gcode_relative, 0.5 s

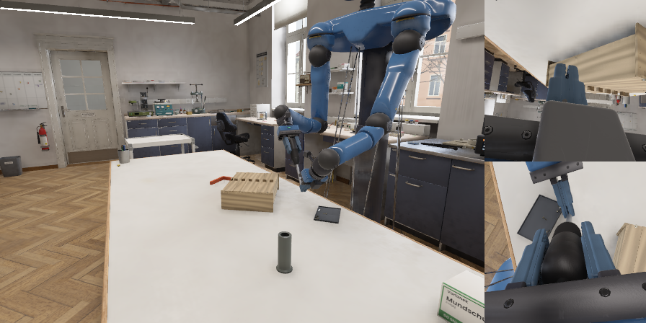R 450 -73 258, 33 64 -69, 88 -47 -1, 37. L 499 21 115, -26 -67 -70, 91 -41 6, 2. Base. Camera 1428 722 501, -63 -74 -23, -76 65 -2

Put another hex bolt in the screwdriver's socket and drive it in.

T1 G91 G1 X-1.0 Y0.0 Z-0.1 A-6.9 B-9.2 C17.8 S27.9
T2 G91 G1 X0.0 Y0.0 Z0.0 A0.0 B0.0 C0.0 S0.0
